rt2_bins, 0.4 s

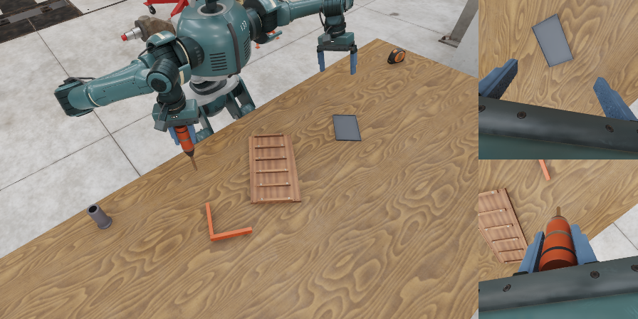R 351 -343 271, 2 2 -100, -57 -82 -3, 36. L 395 261 244, 29 0 -96, -95 -15 -29, 110. Base. Camera 920 -545 851, -54 36 -76, 62 78 -7

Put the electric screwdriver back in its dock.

0 120 125 130 124 129 128 255 128 128 128 128 128 128 0 128 128 128
